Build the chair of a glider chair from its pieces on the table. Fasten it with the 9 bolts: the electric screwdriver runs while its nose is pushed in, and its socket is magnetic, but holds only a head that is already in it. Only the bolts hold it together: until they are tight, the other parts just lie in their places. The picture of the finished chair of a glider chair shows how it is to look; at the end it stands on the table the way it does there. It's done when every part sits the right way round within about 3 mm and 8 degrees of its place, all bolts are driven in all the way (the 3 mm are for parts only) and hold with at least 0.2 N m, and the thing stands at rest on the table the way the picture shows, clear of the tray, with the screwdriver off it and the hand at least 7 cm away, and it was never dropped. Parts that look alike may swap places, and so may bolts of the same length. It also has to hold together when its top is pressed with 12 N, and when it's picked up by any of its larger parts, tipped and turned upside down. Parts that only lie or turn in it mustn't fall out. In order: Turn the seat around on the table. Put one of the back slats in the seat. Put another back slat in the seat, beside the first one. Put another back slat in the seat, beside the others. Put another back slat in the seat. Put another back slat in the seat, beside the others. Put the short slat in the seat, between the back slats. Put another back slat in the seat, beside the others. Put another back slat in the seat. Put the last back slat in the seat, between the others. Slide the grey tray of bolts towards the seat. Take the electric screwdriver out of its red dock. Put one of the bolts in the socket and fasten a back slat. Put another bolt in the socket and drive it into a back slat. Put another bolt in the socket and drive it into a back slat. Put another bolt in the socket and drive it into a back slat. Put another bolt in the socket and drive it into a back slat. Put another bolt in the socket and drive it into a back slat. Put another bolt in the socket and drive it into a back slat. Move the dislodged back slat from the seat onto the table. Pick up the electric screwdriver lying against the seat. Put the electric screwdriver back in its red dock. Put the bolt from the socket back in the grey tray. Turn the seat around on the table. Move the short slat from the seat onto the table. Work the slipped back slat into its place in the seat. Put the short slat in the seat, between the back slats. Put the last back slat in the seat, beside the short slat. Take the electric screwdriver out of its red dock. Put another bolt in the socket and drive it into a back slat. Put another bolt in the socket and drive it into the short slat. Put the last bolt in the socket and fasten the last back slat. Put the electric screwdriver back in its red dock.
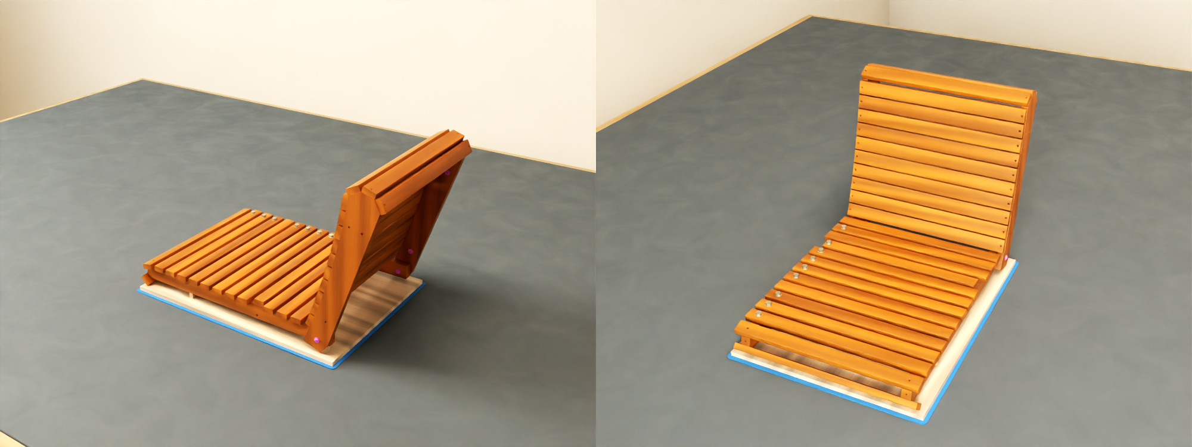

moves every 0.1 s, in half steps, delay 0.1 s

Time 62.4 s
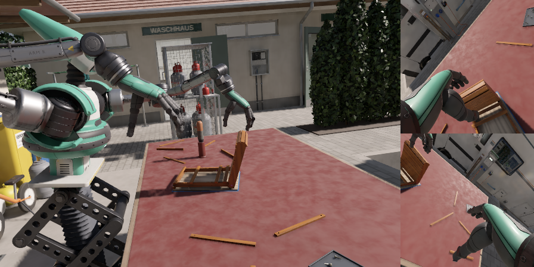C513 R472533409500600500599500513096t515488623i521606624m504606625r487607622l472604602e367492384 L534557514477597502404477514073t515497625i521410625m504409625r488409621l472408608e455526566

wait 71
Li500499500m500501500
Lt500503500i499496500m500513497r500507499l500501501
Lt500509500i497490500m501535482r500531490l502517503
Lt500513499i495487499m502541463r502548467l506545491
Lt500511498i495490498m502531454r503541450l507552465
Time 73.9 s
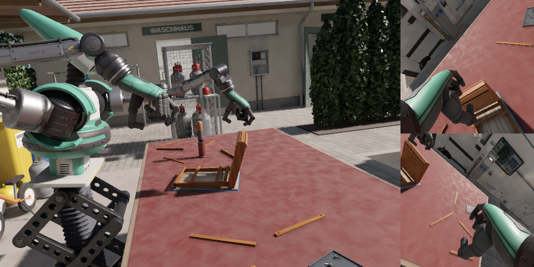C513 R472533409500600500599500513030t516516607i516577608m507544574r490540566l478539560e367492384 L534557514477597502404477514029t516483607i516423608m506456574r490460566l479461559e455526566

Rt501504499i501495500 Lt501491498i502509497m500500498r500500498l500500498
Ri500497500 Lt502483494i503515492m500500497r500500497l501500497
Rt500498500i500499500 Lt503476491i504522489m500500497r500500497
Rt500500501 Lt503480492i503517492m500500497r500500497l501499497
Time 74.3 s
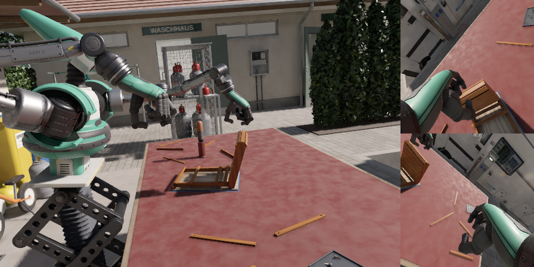C513 R472533409500600500599500513017t517523606i517568608m507544574r490540566l478539560e367492384 L534557514477597502404477514011t517472604i518435604m506456573r490460564l479461558e455526566

Rt500504500 Lt501489497i501509499m500500497r500500497
Rt500502500 Lt498514506i497488508m500500502r500500502l500500502
Rt500503499i501496499r500500499l501500499 Lt499514506m500501504r500500502l500501503
Rt500506498i501492497m500500497r500500497l501500497 Li498488505m500500505
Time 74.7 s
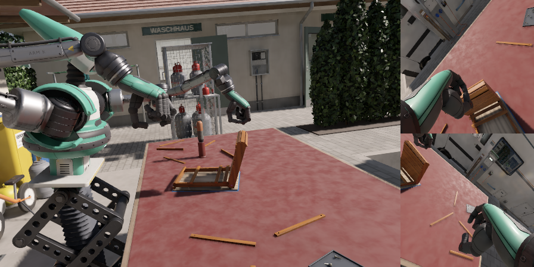C513 R472533409500600500599500513015t517525606i517567608m507544574r490540566l478539560e367492384 L534557514477597502404477514000t518459602i520446602m506457570r490460562l479460555e455526566

Rt501509497i502491496 Lr500500502l500500502
Rt500500501i499503501m500500501r500500501l500500501 Lt500502500
Rl500500502
Lr500500501l500500501
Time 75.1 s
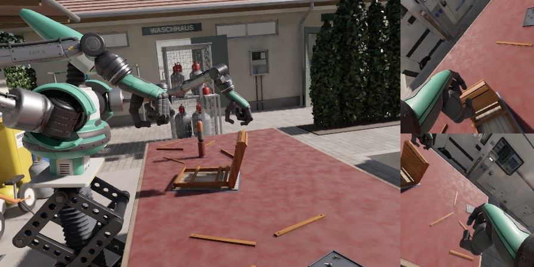C513 R472533409500600500599500513007t517531605i518562606m507544572r490540565l479539558e367492384 L534557514477597502404477514012t518472606i518434607m506457574r490460565l479461559e455526566

hold
hold
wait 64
L494502506
L485506516498496499500
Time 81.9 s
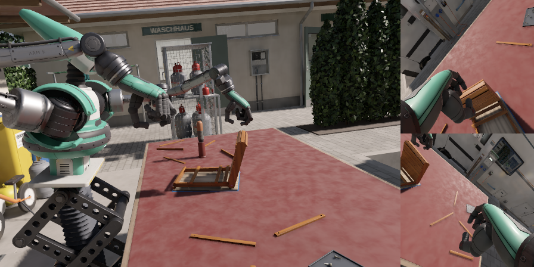C513 R472533409500600500599500513013t517527607i517566608m507544574r490540566l479539559e367492384 L534557514477597502404477514013t518473606i518434607m506457575r490460566l479461560e455526566

L475514531498492496500
L467522547496488495500
L458528561496486495500
L447532570493484496500
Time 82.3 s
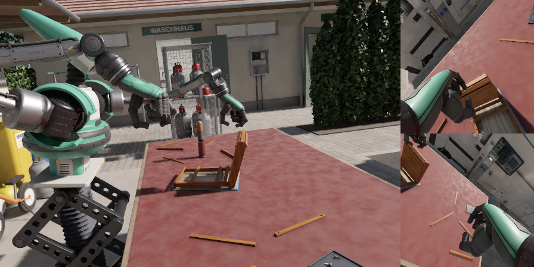C513 R472533409500600500599500513013t517527607i517566608m507544574r490540566l479539559e367492384 L529561520480598499402480509013t518473606i518434607m506457575r490460566l479461560e453530575

L441536576493480493500e443532599
L437538581493480493500
L436540583494480494500
L436540583493480496500
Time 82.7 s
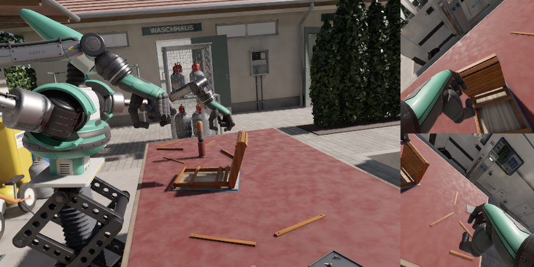C513 R472533409500600500599500513013t517527607i517566608m507544574r490540566l479539559e367492384 L517568535486599492401486497013t518473606i518434607m506457575r490460566l479461560e442536594

L437540581492480495500
L437538581493480493500
L436540583493480493500
L436540583494480494500
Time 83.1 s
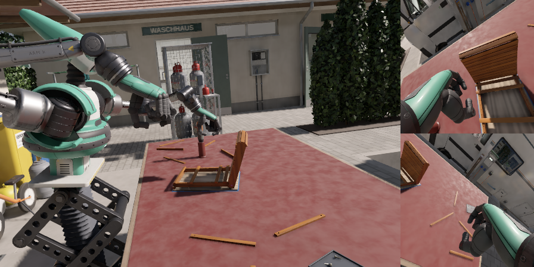C513 R472533409500600500599500513013t517527607i517566608m507544574r490540566l479539559e367492384 L503577553494599485402491482013t518473606i518434607m506457575r490460566l479461560e419541613

L436540583494480494500
L436540580493480493500
L436540580493480493500
L436542580493480493500
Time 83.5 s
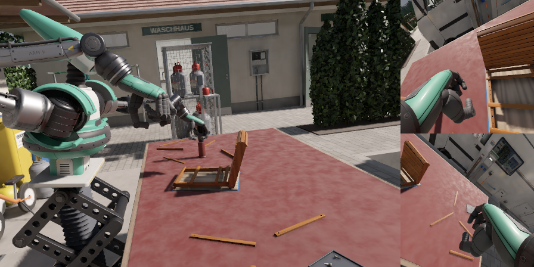C513 R472533409500600500599500514013t517527607i517566608m507544574r490540566l479539559e367492384 L492584568501598480405495470013t518473606i518434607m506457575r490460566l479461560e403538621

L436542580493480493500
L437542581493480493500
L439540582493480493500
L436540583494480494500
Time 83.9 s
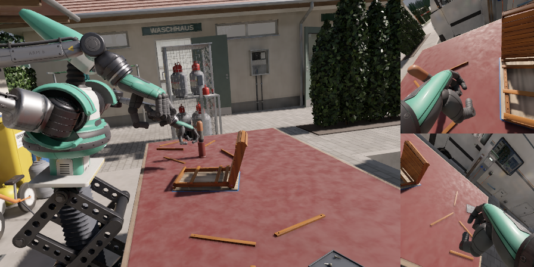C513 R472533409500600500599500513013t517527607i517566608m507544574r490540566l479539559e367492384 L480592584509597476410498457013t518473606i518434607m506457575r490460566l479461560e382528625

L435540582494478494500e431448488
L435542582493478493500
L439542579493480493500
L442542574494482494500
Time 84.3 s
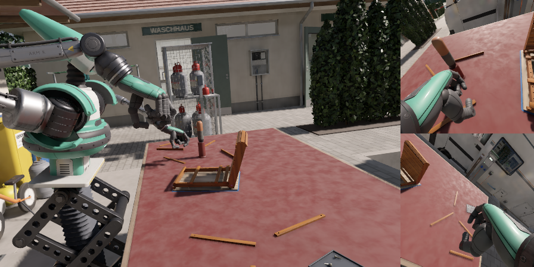C513 R472533409500600500599500513013t517527607i517566608m507544574r490540566l479539559e367492384 L468601600517595473417500445013t518473606i518434607m506457575r490460566l479461560e368517623

L447540566494484494500
L456538557496486495500
L465538546495488497500
L474538533497490498500
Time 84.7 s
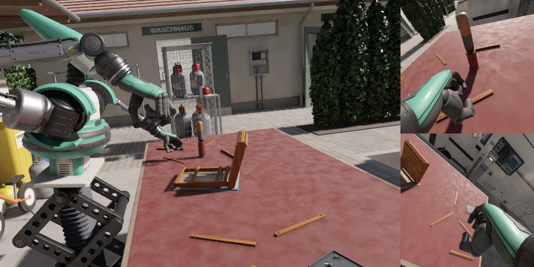C513 R472533409500600500599500513013t517527607i517566608m507544574r490540566l479539559e367492384 L458609613524593472423501436013t518473606i518434607m506457575r490460566l479461560e361513620

L483536522
L493532510
L498524503
L499514497
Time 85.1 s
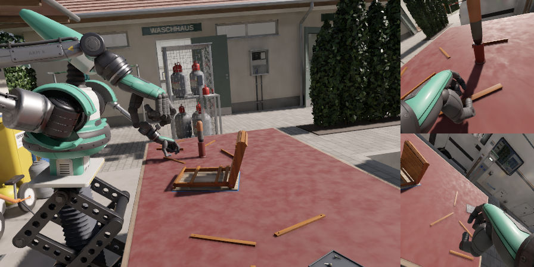C513 R472533409500600500599500513013t517527607i517566608m507544574r490540566l479539559e367492384 L455616617526592472425501434013t518473606i518434607m506457575r490460566l479461560e360516621

hold
L500500500
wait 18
L500502500
L498506499500498500500
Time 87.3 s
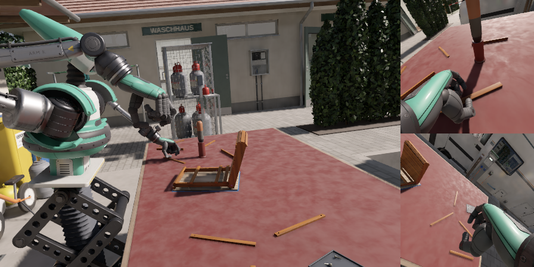C513 R472533409500600500599500513013t517527607i517566608m507544574r490540566l479539559e367492384 L455617616526593472425501434013t518473606i518434607m506457575r490460566l479461560e361517621

L498510499
L500510500
L499510502
L500510500
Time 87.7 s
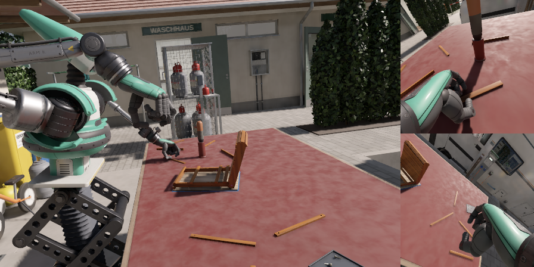C513 R472533409500600500599500513013t517527607i517566608m507544574r490540566l479539559e367492384 L455619616526593472426501433013t518473606i518434607m506457575r490460566l479461560e361518621

L500510500
L500508500
L499506502
L500504500
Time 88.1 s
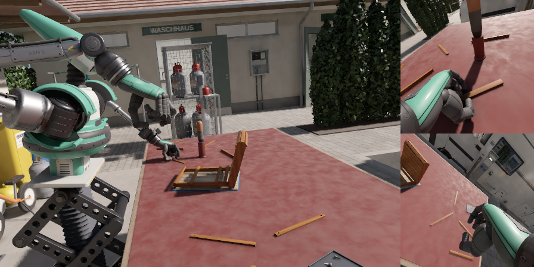C513 R472533409500600500599500513013t517527607i517566608m507544574r490540566l479539559e367492384 L455621616526593472426501433013t518473606i518434607m506457575r490460566l479461560e362519621

L500504500
L500504500
L499504502
L500502500
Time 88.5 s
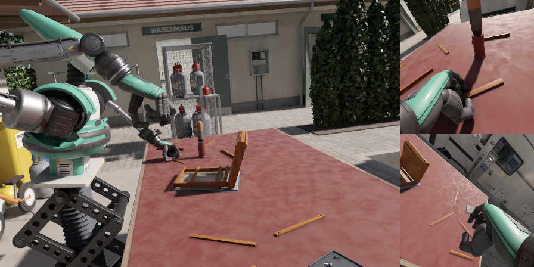C513 R472533409500600500599500513013t517527607i517566608m507544574r490540566l479539559e367492384 L455622617526593472426501433013t518473606i518434607m506457575r490460566l479461560e363520622

L500502500
L501502498
L500502500
L500502500
L500504500
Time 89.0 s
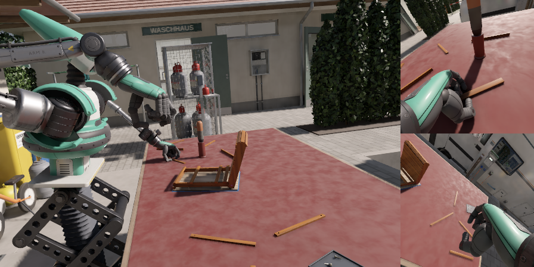C513 R472533409500600500599500513013t517527607i517566608m507544574r490540566l479539559e367492384 L455622617526593472426501433013t518473606i518434607m506457575r490460566l479461560e363520622

L500500500
Lt499500501
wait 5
L500498500
L500496500t500498500i500502500
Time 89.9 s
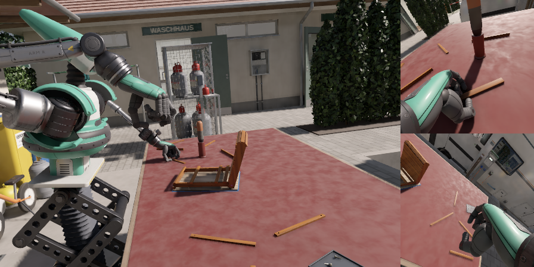C513 R472533409500600500599500513013t517527607i517566608m507544574r490540566l479539559e367492384 L455622617526593472426501433012t517473606i518434607m506457575r490460566l479461560e363520622

Lt500495500i500505500
hold
Li500505500
Li500505500
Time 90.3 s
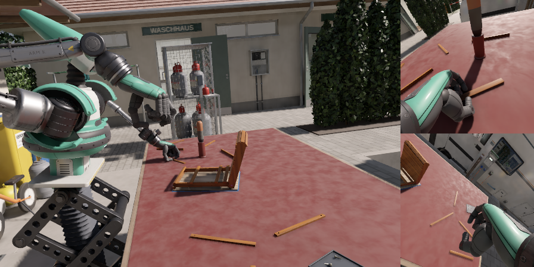C513 R472533409500600500599500513013t517527607i517566608m507544574r490540566l479539559e367492384 L455622616526593472426501433006t517468607i518438608m506457575r490460566l479461560e363520622

Lt500499500i500505500
Lt500498500i500505500
Lt500497500i500505500
Lt500498500i500501500
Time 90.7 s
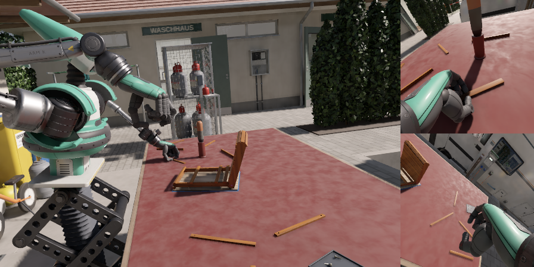C513 R472533409500600500599500513013t517527607i517566608m507544574r490540566l479539559e367492384 L455622617526593472426501433002t517467607i518442608m506457575r490460566l479461560e363520622

Lt500499498i500502498m500500499r500500499l500500499
Lt501498498i501503498m500500497r500500497l501500497
Lt501497498i501505498
Lm500500497r500500497
